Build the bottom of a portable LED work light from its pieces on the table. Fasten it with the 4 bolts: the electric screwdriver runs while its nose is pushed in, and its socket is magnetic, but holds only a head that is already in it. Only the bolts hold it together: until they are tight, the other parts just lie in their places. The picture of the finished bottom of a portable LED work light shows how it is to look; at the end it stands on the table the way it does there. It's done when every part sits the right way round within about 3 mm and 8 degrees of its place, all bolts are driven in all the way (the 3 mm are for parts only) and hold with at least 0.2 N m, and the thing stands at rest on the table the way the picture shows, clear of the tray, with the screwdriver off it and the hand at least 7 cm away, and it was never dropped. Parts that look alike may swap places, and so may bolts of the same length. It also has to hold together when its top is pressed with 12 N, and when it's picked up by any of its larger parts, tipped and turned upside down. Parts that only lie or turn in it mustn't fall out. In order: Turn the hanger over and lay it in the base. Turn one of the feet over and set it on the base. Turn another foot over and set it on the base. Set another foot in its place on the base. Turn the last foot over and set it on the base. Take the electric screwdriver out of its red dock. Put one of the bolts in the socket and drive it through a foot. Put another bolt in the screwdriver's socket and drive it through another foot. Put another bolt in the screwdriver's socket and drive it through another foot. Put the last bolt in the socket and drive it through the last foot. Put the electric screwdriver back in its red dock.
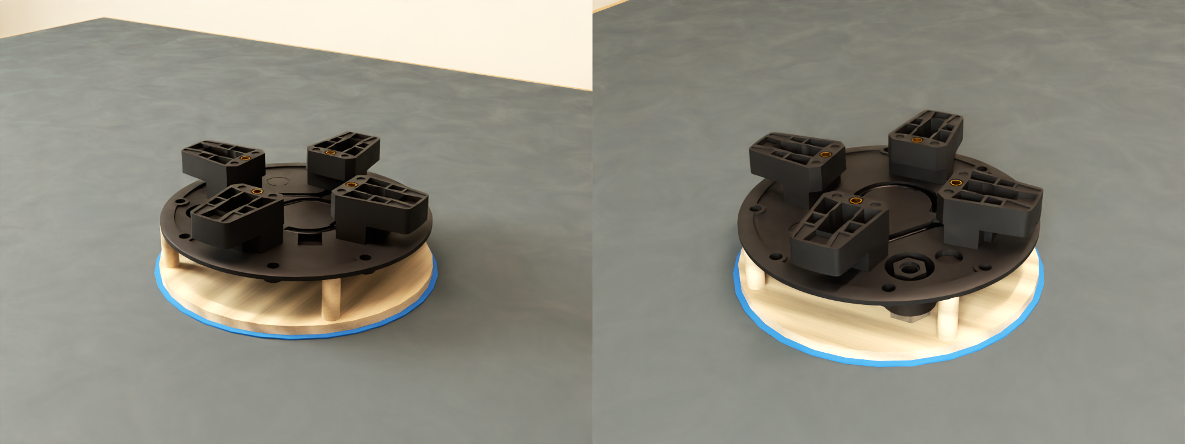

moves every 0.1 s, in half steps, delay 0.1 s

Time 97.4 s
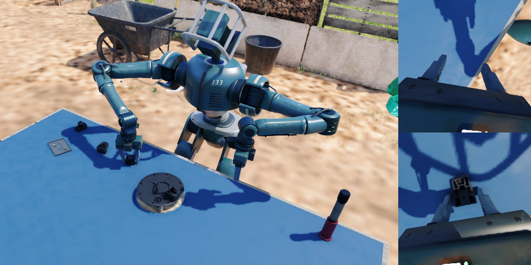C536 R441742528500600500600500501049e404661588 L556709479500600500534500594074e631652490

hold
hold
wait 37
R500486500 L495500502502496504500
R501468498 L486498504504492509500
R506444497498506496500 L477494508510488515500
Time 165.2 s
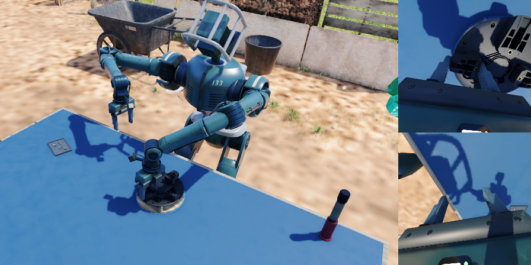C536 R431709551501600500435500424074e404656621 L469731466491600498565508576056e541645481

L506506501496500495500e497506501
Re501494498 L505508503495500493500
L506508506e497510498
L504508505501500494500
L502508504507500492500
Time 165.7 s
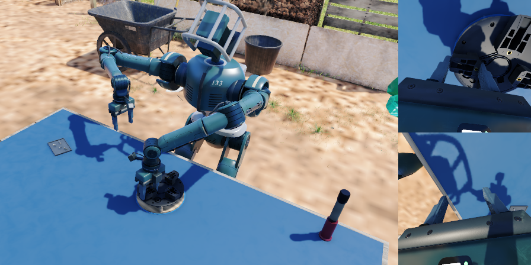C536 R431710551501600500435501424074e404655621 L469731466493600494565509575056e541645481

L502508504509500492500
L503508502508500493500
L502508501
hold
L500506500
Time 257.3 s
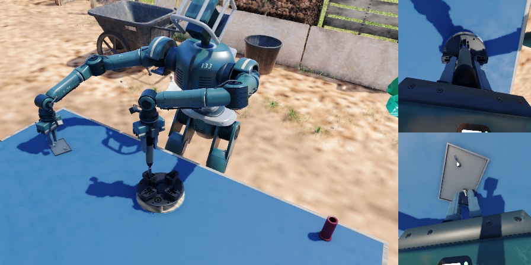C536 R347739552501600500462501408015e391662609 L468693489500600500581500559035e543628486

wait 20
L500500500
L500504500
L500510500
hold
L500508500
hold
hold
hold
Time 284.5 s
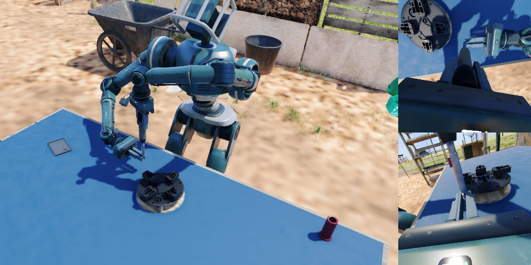C536 R459725514582507443443500418012e405693615 L459683514499600499441500581035e531614497

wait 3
R497500501
R484500512
R467500522503500499505 L500496500
R449502529520502497500 L507482495
R438502529540504495500 L514470483
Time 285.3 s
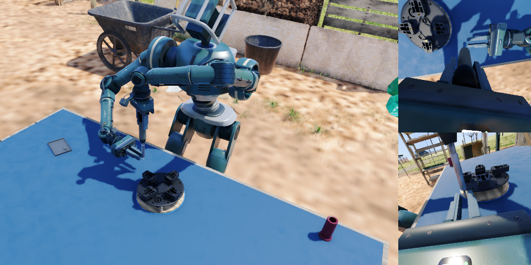C536 R455725516582507443443501418015e404692617 L459683514500600500441500581035e531614497

R438502525551506495497 L519470454
R440504521556510495500 L518476423
R440504517558514496500 L519488405
R440504517558516496500 L518496400
R442504518556518495500e480448503 L519496398
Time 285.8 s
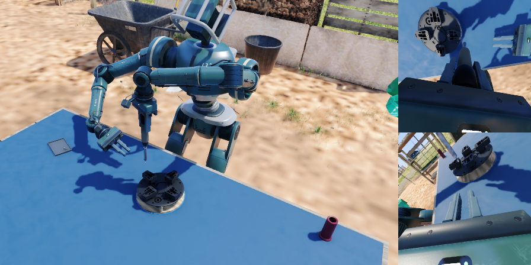C536 R438726522578530445438540433015e396678621 L463677499499600500441500581035e538614493

R442504518555522497500 L521496397
R440504517555524497500 L522498395
R442504518552526497500 L523502403
R442504518551528499500 L515518437
R440502517551532499500 L507534472
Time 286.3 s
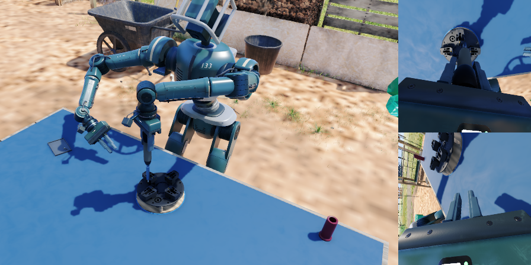C536 R422727527569554452430567475015e392666622 L469678471500600500441500581035e542620489

R440500517550534501500 L502540492
R441502519547536502500 L500536500
R441502519546538503500 L501520503
R443502520544538504500 L501506503
R443502520541540505500 L499498502
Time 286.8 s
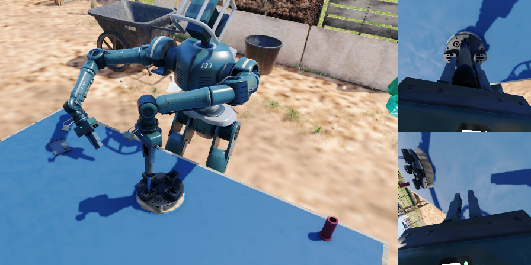C536 R405728532554575462430565530015e391659622 L470687467500600499441500581035e543624487

R441502519540544507500
R441500519539546508500
R439498518538546510500
R439498518535546511500
R438500520532548513500e497482485
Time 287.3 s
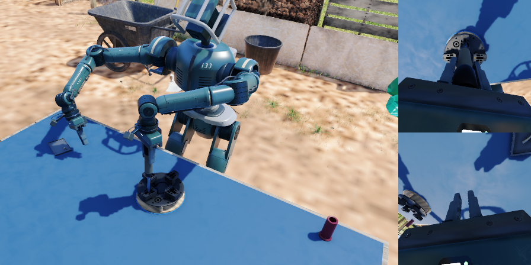C536 R389728538535590475450541576015e390654620 L470687467499600499441500581035e543624487

R438500520529548514500
R439498518528550516500
R439500518526552519500
R441504519521550519500
R444524517520546518500
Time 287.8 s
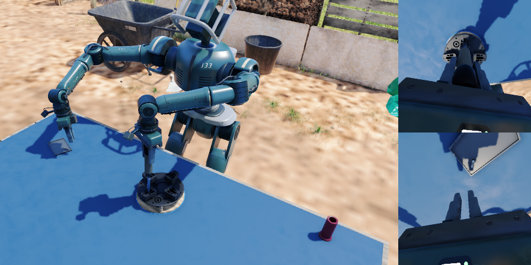C536 R372727543513599490489512599015e390651616 L470687467500600499441500581035e542624487

R453544515516540516500
R472552509507524511500
R491548504
R499528502
R500508500500500500500
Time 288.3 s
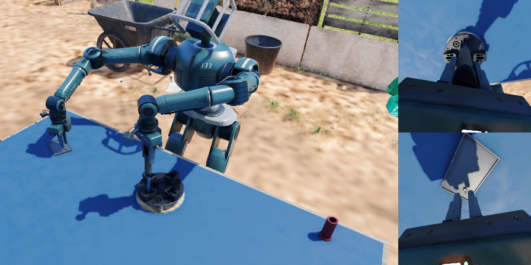C536 R362738546500600499517501599015e390654610 L470687467500600499441500581035e542624487

hold
hold
hold
hold
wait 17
L501500503
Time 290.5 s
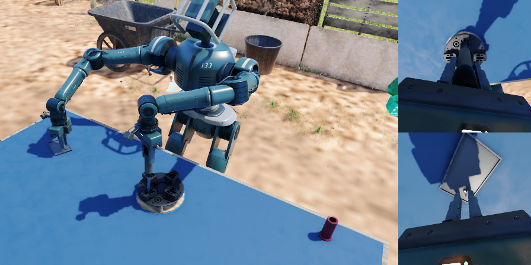C536 R362739546500600499517501599015e390654609 L470687467499600500441500581035e542624487

L502502504
L502504501
L500504500
L498504499
L497504501
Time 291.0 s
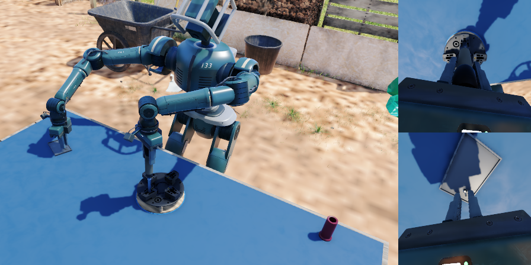C536 R362739546500600499517501599015e390654609 L470688467500600500441500581035e543625487

L499506502
L500506500
L500506500
L502506501
L502506501
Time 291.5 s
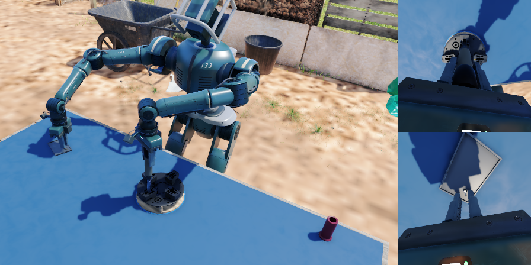C536 R362739546500600499517501599015e390654609 L470690468499600499441500581035e542626487

L501506498
L500506500
L500506500
L499506502
L499506502
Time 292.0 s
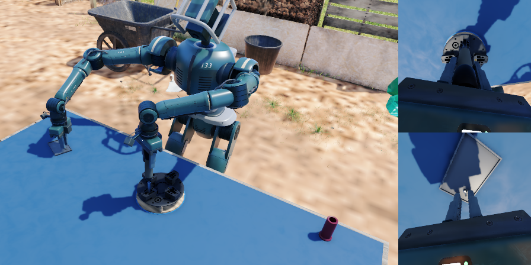C536 R362739546500600499517501599015e390654609 L470693467500600500441500581035e542627486

L500504500
L500498500
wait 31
L500502500
L500504500
L500508500
L500510500
hold
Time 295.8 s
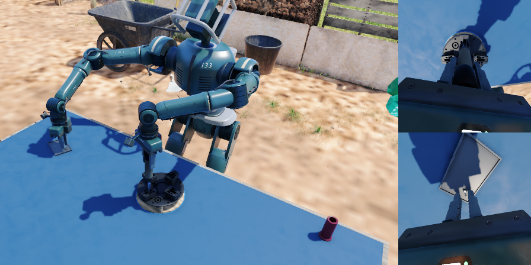C536 R362739546500600499517501599015e390654609 L470693468500600499441500581035e542627486

hold
hold
hold
Le502512497
L500508500
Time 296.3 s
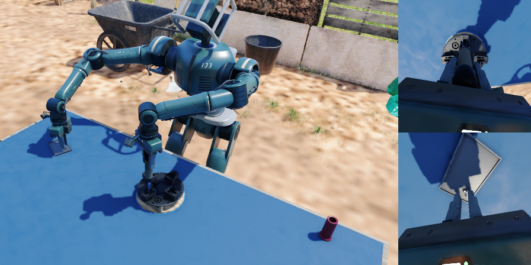C536 R362739546500600499517501599015e390654609 L470694468500600499441500581035e542627486

R500504500500502500500
R500508500500504500500 L500508500
R500510500 L500510500
R500510500500502500500
R501510498500502500500
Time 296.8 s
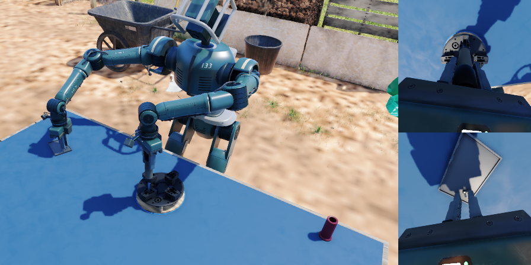C536 R362740546500600499519501598015e390655609 L470694468500600499441500581035e542629486

R501510498
R501510498 L500510500
R500510500
R500510500
R500510500 L500510500
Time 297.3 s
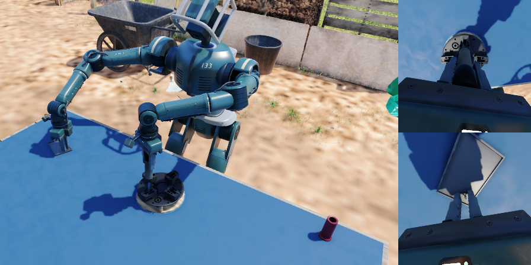C536 R362743546500600499520501598015e390656608 L470694468500600499441500581035e542629486

R500500500
hold
hold
hold
hold
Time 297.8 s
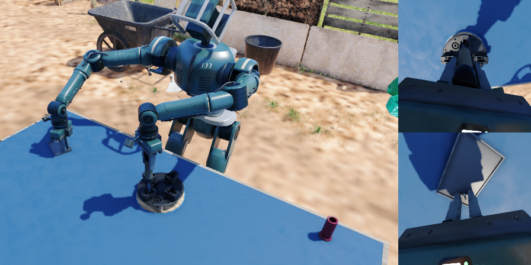C536 R362743546499600499520501598015e390656608 L470694468500600499441500581035e542629486

hold
R498500499500500500485
hold
L500510500
hold
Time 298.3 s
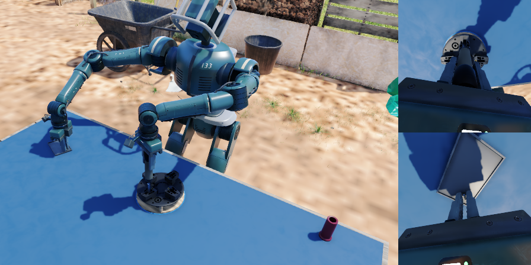C536 R362743546499600499520501598008e390656608 L470695468500600499441500581035e542629486

L500510500
hold
L500510500
hold
L500510500
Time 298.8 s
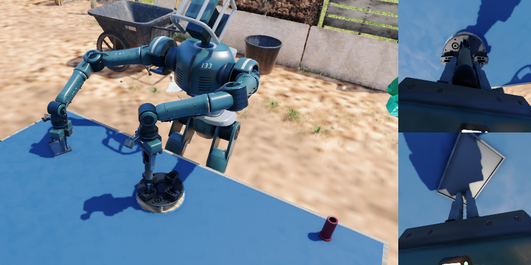C536 R362743546499600499520501598008e390656608 L470695468500600499441500581035e542629486

hold
L500510500
hold
L500510500
R495500502
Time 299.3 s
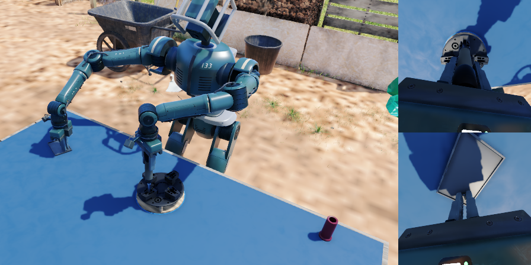C536 R362743546499600499520501598008e390656608 L470695468500600499441500581035e542629486

R488498505
R484500505 L500510500
R484502505500500500514
R489502503500500500507
R496500500 L500510500
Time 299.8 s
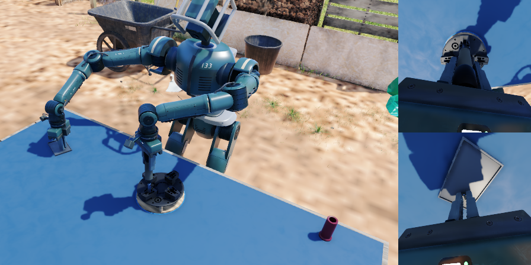C536 R359743547499600499520501598012e390657608 L470695468500600499441500581035e542629486

R498500499
R498500499500500500497
R501494498
R505484498
R510482499
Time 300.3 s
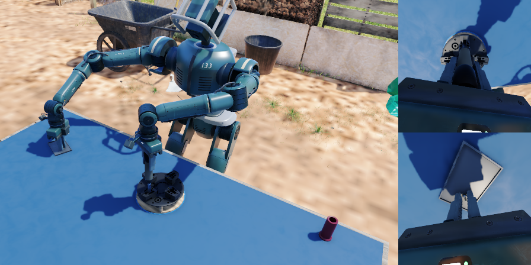C536 R358742547500600499520501598012e390657608 L470695468500600499441500581035e542629486

R514486496
R511492497
L500512500
L500510500
hold
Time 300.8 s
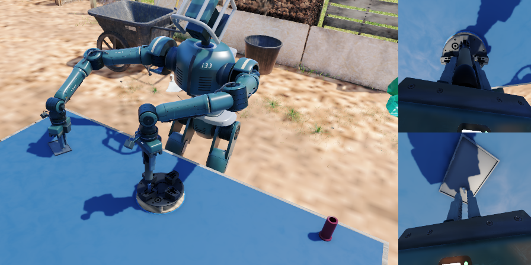C536 R361739547499600499520501598012e390655610 L470695468500600499441500581035e542629486

L500510500
hold
hold
hold
hold
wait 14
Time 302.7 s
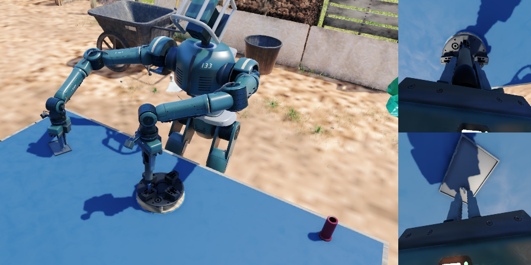C536 R361739547500600499520501598012e390655610 L470695468500600499441500581035e542629486

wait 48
R501502498500500500497
R501504498500498500500
R503508499502494501500
R503510499502492501500
R504512498500492500500
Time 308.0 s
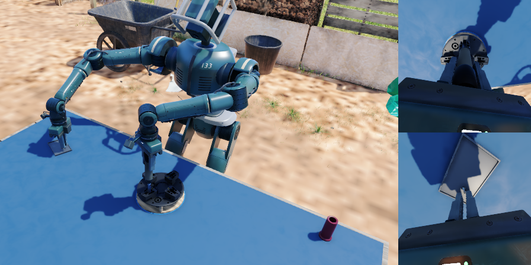C536 R361740547499600499518501598008e390655610 L470695468500600499441500581035e542629486

R501512498
R501510498
R501510498
R500510500
R500510500
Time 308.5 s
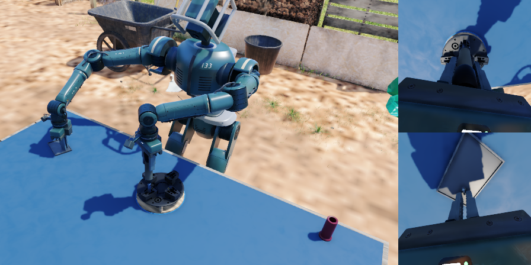C536 R361743547499600499514501599008e390656609 L470695468500600499441500581035e542629486

R500510500
hold
R500500500
hold
hold
hold
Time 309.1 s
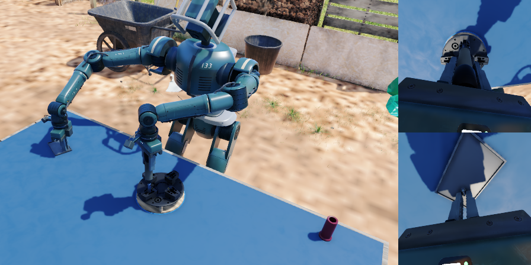C536 R362744547499600499514501599008e390657608 L470695468500600499441500581035e542629486

hold
R498502499
R498502499500500500492
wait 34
R500498500
R500482500 L500500500
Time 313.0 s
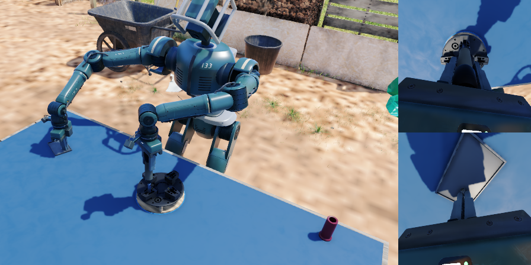C536 R361744547499600499514501599002e390657608 L470695468500600499441500581035e542629486

R502460501501498498500 L500488500
R511436497498490496500 L500478500
R525420493493480492500 L500464500
R542438487489466487500 L501438503
R556472481485454482500 L498424508
